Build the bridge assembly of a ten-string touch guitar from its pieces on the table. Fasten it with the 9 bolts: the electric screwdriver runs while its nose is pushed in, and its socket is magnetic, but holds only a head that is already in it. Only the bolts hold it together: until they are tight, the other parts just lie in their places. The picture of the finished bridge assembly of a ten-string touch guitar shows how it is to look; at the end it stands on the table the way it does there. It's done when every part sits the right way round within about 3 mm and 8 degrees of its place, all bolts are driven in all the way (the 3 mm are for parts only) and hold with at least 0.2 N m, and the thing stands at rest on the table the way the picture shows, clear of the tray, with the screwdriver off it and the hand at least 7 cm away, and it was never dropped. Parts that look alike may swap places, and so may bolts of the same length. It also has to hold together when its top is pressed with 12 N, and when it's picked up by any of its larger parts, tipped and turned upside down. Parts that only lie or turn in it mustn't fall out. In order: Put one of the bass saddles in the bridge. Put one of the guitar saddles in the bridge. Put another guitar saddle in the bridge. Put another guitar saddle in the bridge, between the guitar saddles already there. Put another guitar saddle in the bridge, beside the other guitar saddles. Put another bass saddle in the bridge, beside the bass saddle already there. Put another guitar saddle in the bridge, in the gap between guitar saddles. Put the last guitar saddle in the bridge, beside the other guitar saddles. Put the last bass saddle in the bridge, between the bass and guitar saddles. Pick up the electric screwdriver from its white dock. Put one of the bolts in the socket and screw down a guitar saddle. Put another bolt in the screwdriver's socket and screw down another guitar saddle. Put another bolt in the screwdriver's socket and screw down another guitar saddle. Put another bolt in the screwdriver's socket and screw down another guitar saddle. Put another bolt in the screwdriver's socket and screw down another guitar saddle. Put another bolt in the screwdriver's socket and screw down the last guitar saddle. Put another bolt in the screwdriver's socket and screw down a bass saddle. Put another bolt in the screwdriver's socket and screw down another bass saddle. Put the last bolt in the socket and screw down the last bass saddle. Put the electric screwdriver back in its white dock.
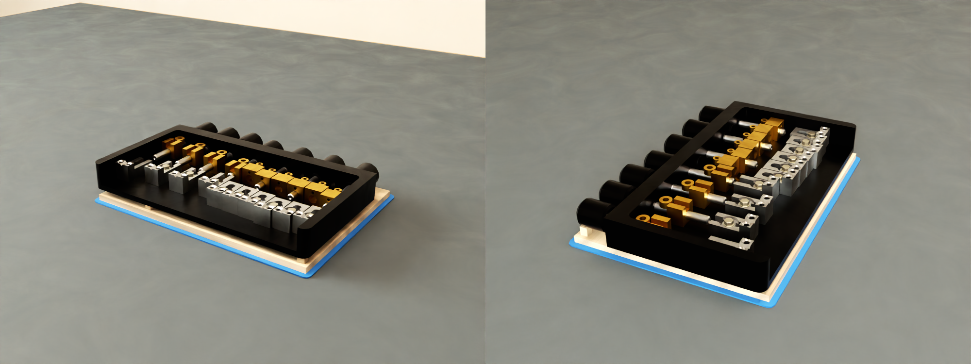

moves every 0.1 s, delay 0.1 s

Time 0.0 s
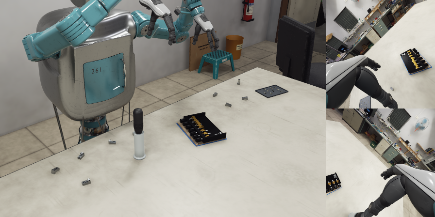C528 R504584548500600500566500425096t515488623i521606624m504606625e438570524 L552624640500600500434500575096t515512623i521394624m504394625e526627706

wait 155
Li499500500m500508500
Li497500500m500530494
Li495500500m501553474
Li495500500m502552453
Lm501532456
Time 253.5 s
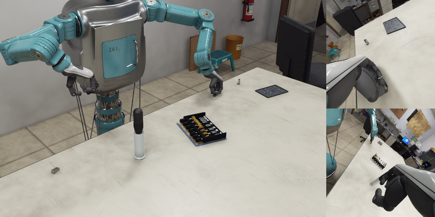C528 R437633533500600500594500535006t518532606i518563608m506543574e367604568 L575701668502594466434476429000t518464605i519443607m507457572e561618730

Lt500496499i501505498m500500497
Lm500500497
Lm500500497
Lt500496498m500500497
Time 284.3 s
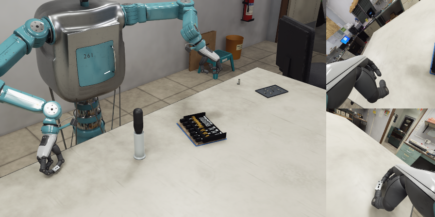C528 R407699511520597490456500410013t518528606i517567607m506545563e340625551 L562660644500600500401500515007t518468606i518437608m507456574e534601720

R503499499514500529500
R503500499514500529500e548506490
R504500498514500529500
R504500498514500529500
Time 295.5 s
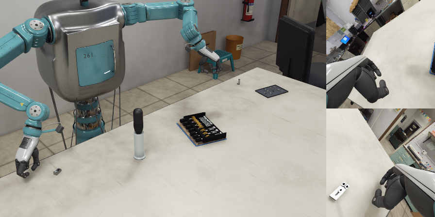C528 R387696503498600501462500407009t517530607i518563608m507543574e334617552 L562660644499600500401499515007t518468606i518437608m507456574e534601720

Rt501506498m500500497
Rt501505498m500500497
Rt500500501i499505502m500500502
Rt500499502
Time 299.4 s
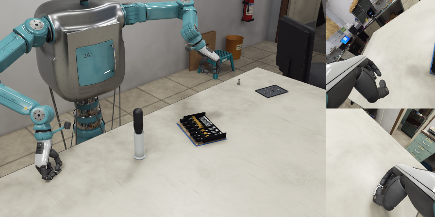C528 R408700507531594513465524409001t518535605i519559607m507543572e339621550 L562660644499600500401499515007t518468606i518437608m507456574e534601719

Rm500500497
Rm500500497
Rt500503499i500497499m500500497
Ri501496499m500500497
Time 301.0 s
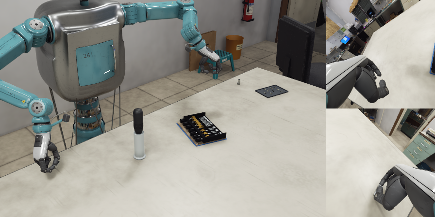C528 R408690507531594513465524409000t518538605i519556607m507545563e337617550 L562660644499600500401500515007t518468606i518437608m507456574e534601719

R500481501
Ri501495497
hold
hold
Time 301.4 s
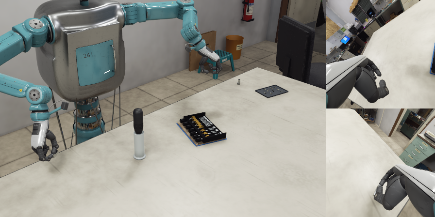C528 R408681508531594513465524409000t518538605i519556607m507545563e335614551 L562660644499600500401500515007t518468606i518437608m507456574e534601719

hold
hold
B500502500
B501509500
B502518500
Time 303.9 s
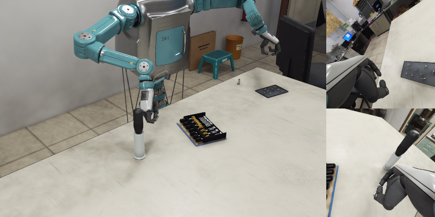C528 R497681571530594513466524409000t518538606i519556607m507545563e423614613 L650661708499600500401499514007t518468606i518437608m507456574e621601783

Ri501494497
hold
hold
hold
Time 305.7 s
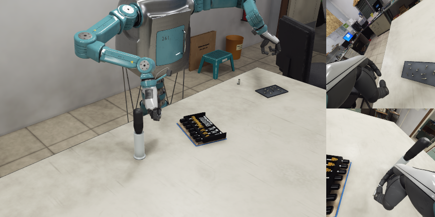C528 R503678574527594522488526404000t518538606i519556608m507545563e424613613 L650660708499600500401500514007t518468606i518437608m507456574e621601783

R528495515503469499500
R528497514503470500500
R528499514503470500500
R527502515503469500500
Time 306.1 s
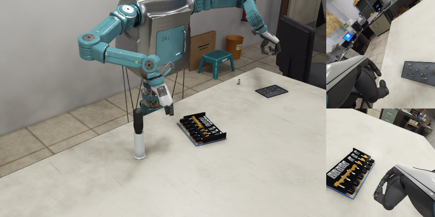C528 R514676580514592536531530410000t518538606i519556608m507545563e430615610 L650660708500600500401500514007t518468606i518437608m507456574e621601783

R527504515503469501500e528505491
R527504514503469502500
R527505514502469502500
R527507515502470501500
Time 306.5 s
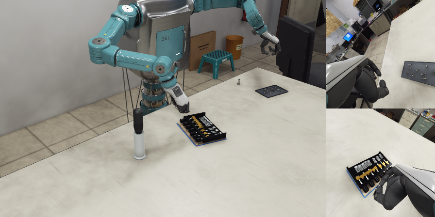C528 R525677587495591542566535434000t518538606i519556607m507545563e442618607 L650660708500600500401500514007t518468606i518437608m507456574e621601783

R527508515502470502500
R526509516502470503500
R525511516501469503500
R525512515501469502500
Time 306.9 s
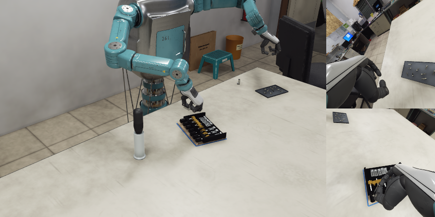C528 R536681594474589538587539470000t518538606i519556607m507545563e459622605 L650660708500600500401500514007t518468606i518437608m507456574e621601783

R524513515500470502500
R523516515500470503500
R520516513500472503500
R515513510500477502500i501495496
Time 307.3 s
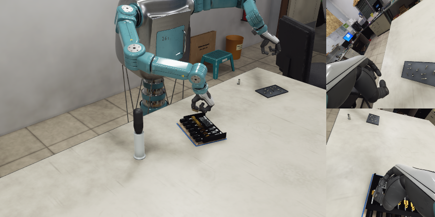C528 R545686600456587523590542511000t518538606i519556607m507545563e479625608 L650660708500600500401500514007t518468606i518437608m507456574e621601783

R509509506499484501500
R504505503
Ri501495497
R500500500500500500500
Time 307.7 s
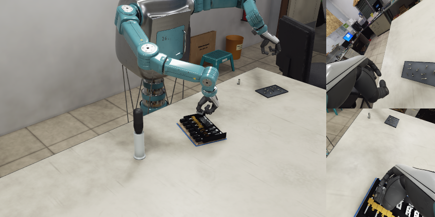C528 R549691603450586511584544532000t518538606i519556607m507545563e489626613 L650660708500600500401500514007t518468606i518437608m507456574e621601783

hold
hold
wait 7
R501500501
R504502502
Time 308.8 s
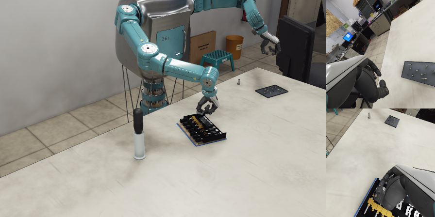C528 R549691603450586511584544532000t518538606i519556607m507545563e489626613 L650660708499600500401499514007t518468606i518437608m507456574e621601783

R505503504500499500500
R503502503
R501501501
R500503500
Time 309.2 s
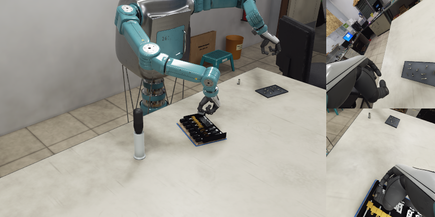C528 R551691604450586511583544533000t518538606i519556607m507545563e491627613 L650660708499600500401499514007t518468606i518437608m507456574e621601783

R500506500
R500507500
R500507500
R500506500501500499500
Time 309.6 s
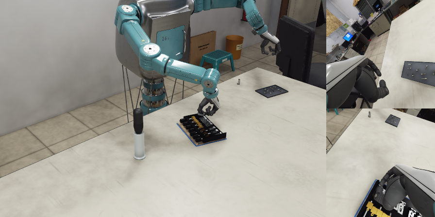C528 R551693604450586511583544533000t518538606i519556607m507545563e491627614 L650660708499600500401499514007t518468606i518437608m507456574e621601783

R500505499502500496500
R499504499503500492500e487502495
R498502499504500489500
R498501499504500489500
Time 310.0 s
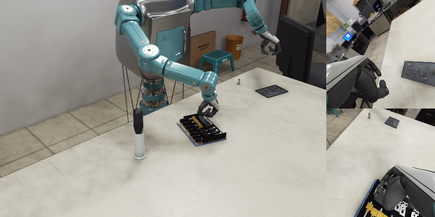C528 R551696603455588513586538534000t518538606i519556607m507545563e489629614 L650660708499600500401499514007t518468606i518437608m507456574e621601783

R499502500504500490500t500503499i501497498
R499502500t500501500i500499500
Rt500499500i500501500
Rt500498500i500502500
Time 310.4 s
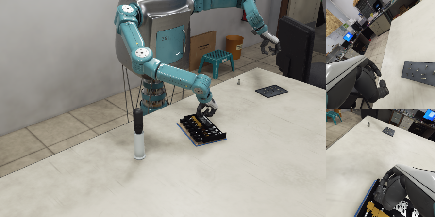C528 R551696603467593517590525536000t518538606i519556607m507545563e483631612 L650660708499600500401500514007t518468606i518437608m507456574e621601783

Rt500497500i500503500
hold
Rm500500501
Ri499501500m500499504
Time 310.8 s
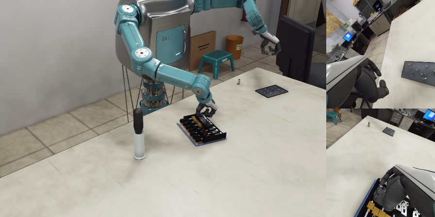C528 R551696603467593518590525536001t518535606i519558607m507545563e483631612 L650660708499600500401499514007t518468606i518437608m507456574e621601783

R500499500500500501500t499497500i499503500
R500498500499500503500
R501498500498500504500m500500504
R501498500498500503500t500498501m500500506
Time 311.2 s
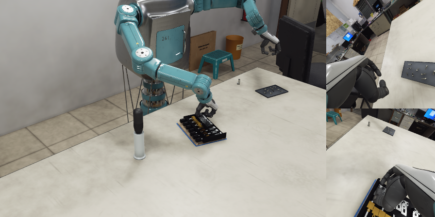C528 R551696603465592517589527536005t518533606i518561607m507544566e484630612 L650660708499600500401500514007t518468606i518437608m507456574e621601783

Ri500501501
Rm499500504
Ri500501500
Rm500500502
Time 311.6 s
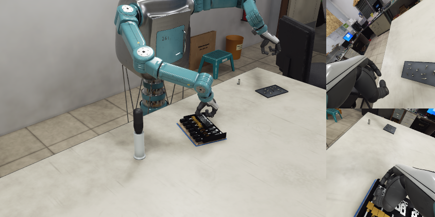C528 R551696603463592516589530535007t518532606i518562608m506544573e485630612 L650660708499600500401500514007t518468606i518437608m507456574e621601783

hold
Rm500500501
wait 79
R500495500
R499487499
R497475498500500499500
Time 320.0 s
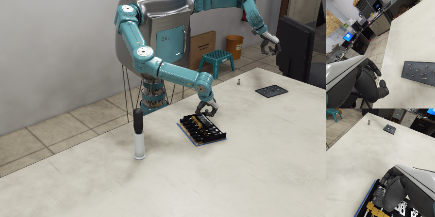C528 R551694603463592516589530535007t518531607i518563608m506544574e485629612 L650660708499600500401499514007t518468606i518437608m507456574e621601783

R493464497499500497500
R489456495498499495500
R486453493498499494500
R483453491498499494500e470480489
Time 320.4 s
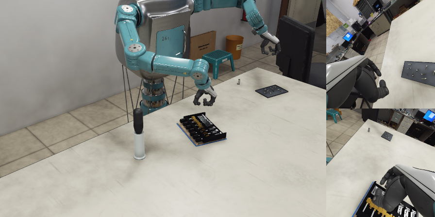C528 R548678602468594513590526535007t518531607i518563608m506544574e477624608 L650660708499600500401499514007t518468606i518437608m507456574e621601783

R480454490498499494500
R477456487498499494500
R474457485498499494500
R471460483498499494500
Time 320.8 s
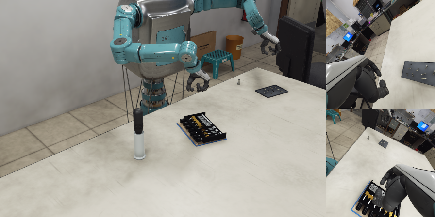C528 R539659597477597509592519536007t518531607i518563608m506544574e464617604 L650660708499600500401499514007t518468606i518437608m507456574e621601783

R469463483498499494500
R467466482498499494500
R466469481498499494500e469486503
R464474480498499494500
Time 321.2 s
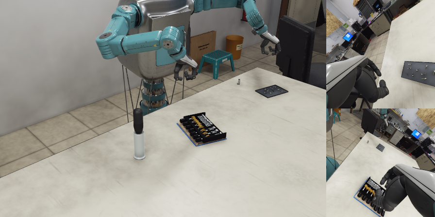C528 R526643589486599505593511536007t518531607i518563608m506544574e451611604 L650660708499600500401499514007t518468606i518437608m507456574e621601783

R461478478498499494500
R458483476498499494500
R458487476498499494500
R465493480498500495500
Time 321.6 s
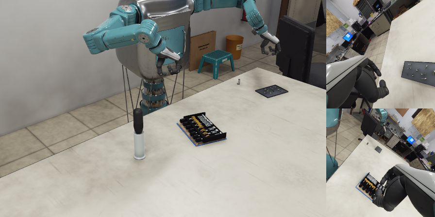C528 R509634579496600502593503537007t518531607i518563608m506544574e438607606 L650660708499600500401499514007t518468606i518437608m507456574e621601783

R475498486498500496500
R487500492
hold
R500500500
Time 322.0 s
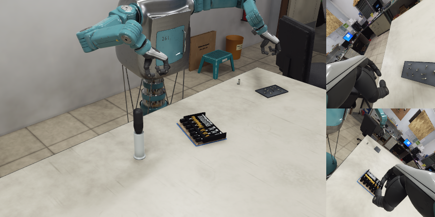C528 R500633574501600500593499537007t518531607i518563608m506544574e431606609 L650660708499600500401499514007t518468606i518437608m507456574e621601783

hold
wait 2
L500501499500501500500
L498502498501503501500
L495504496503507503500
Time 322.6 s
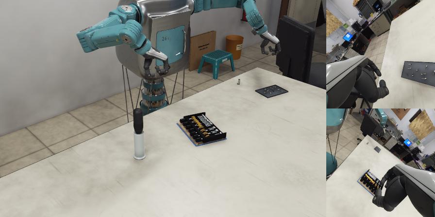C528 R500633574500600500593500537007t518531607i518563608m506544574e431606609 L650660708499600500401500515007t518468606i518437608m507456574e621601783

L492507493505512504500e501506496
L489510490506517505500
R500500500 L486512488506521506500e502511494
L484512486506524507500e502514493
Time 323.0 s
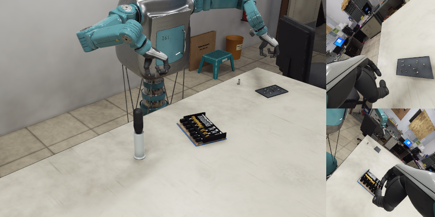C528 R500633574501600499593500537007t518531607i518563608m506544574e431606609 L646663705495600507405493531007t518468606i518437608m507456574e622603782

L483513485506527507500e501516493
L482513485504530507500e500516493
L480515485502532507500e499519494
L481515484501533507500e499521494
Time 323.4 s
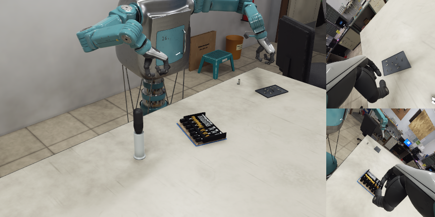C528 R500633574501600499593500537007t518531607i518563608m506544574e431606609 L639669699490598519425480563007t518468606i518437608m507456574e622609778

L482514484498533506500e498522495
L484512485495532504500e496522497
L487511487493529502500e495522499
L489511489492527501500e494522500
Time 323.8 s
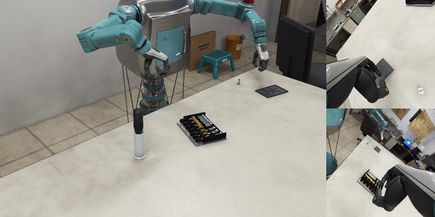C528 R500633574500600500593500537007t518531607i518563608m506544574e431606609 L631675692491597521465477591007t518468606i518437608m507456574e622618776

L492511490491524501500e493521501
L495508491491520500500e493518501
L496507494491517499500e493516502
L498507495492514498500e494514503
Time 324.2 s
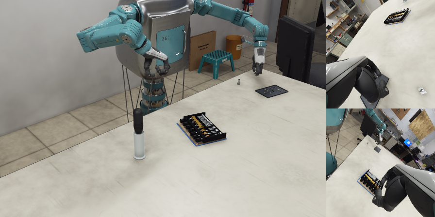C528 R500633574501600500593500537007t518531607i518563608m506544574e431606609 L628679687496599511499489599007t518468606i518437608m507456574e619627776

L500506497493510498500
L500503497495506498500e496508502
L500502499497503499500
L500501500499502500500
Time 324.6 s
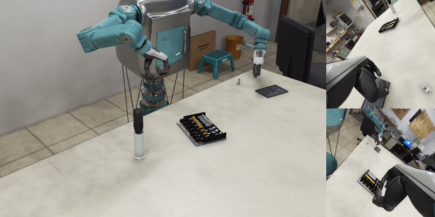C528 R500633574500600500593500537007t518531607i518563608m506544574e431606609 L628681685500600501515499599007t518468606i518437608m507456574e617632778

L501500500
hold
hold
hold
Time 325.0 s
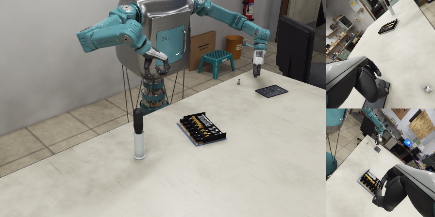C528 R500633574500600500593500537007t518531607i518563608m506544574e431606609 L628681685500600500517500599007t518468606i518437608m507456574e616632777

hold
L500507500
L500518500
L500527501
L500529501
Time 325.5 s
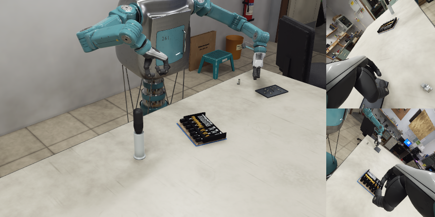C528 R500633574500600500593500537007t518531607i518563608m506544574e431606609 L628686685500600501517500599007t518468606i518437608m507456574e616633777

L499521500
L499510500
hold
hold
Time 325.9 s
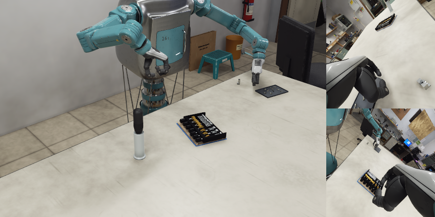C528 R500633574500600500593500537007t518531607i518563608m506544574e431606609 L628693685500600500517500599007t518468606i518437608m507456574e614637777

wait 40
L498500503499499496500
L492500509499499489500
L486500516498499481500t499502501i499498500
L481499520497498475500
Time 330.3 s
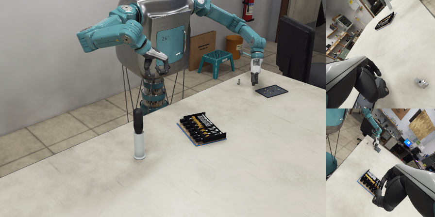C528 R500633574500600500593500537007t518531607i518563608m506544574e431606609 L627693687507600500516499599007t518468606i518437608m507456574e614636780

L477498522496498471500i500499500e484503531
L476497522496498469500t500501500e477515528
L479499522496498469500t500503500i500498500
L483503519496498472500
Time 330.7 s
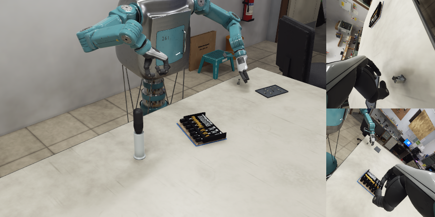C528 R500633574501600500593500537007t518531607i518563608m506544574e431606609 L619692696545589496512499599009t517470607i518436608m507456574e608637793

L487508515497498478500
L494515508499499488500
L499517502
L501513500
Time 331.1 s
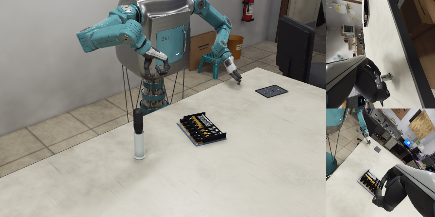C528 R500633574501600500593500537007t518531607i518563608m506544574e431606609 L614694702569572493510500600013t517473607i517434608m507456574e598644798

L501507500
hold
L500502500t500495500i500505500
hold
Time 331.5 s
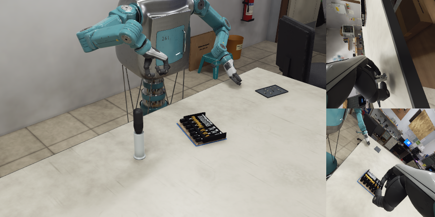C528 R500633574501600500593500537007t518531607i518563608m506544574e431606609 L615698702571571494510500600013t517473607i517434608m507456574e597646798

Li500506500
Li501505500
Lt500498500
Lt500502499i500501499
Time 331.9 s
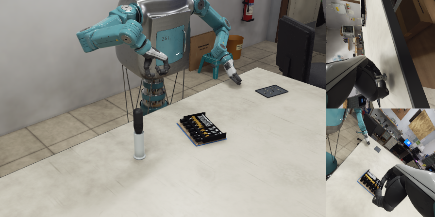C528 R500633574500600500593500537007t518531607i518563608m506544574e431606609 L615698702570571493510500600005t517468607i518440608m507456574e597646798

Lt500499498i500503498m500500498
Lt501496497i501505496m500500497
Lm500500497
Lt501494498i501506498m500500497
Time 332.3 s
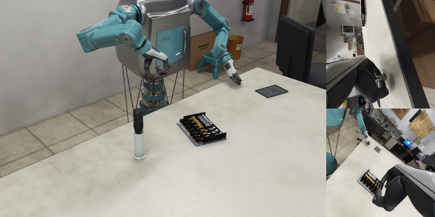C528 R500633574500600500593500537007t518531607i518563608m506544574e431606609 L615698702570571494510500600004t517468606i518442607m507456572e597646798

Lm500500497
Lt500495498i501507498m500500497
Lm500500497
Lm500500497
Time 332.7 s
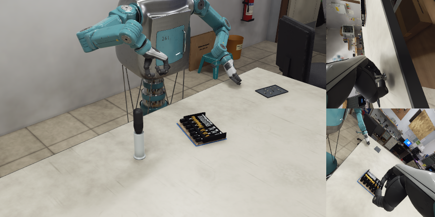C528 R500633574501600500593500537007t518531607i518563608m506544574e431606609 L614698702570571494510499600002t518466606i518442608m507456568e597646798

Lm500500497
Lm500500497
Lm500499498
L500499500500500505500m500499498
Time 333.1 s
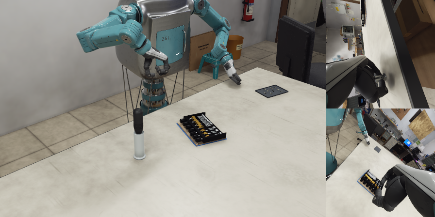C528 R500633574500600500593500537007t518531607i518563608m506544574e431606609 L614698702570571494510499600002t517466606i518442608m507456565e597646798

L501497500501500511500i502507496
L502497500502500519500
L503498500503500527500
L503498500503500532500
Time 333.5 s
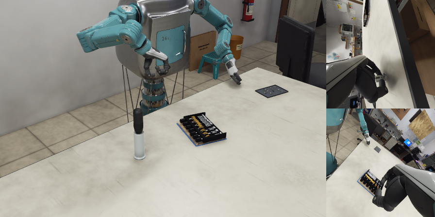C528 R500633574500600500593500537007t518531607i518563608m506544574e431606609 L614698702559581495510499600002t518466606i519442608m507455563e601641798

L503499500503500533500
L503499500503500532500
L504500500503500532500
L504501499503499532500t501495498
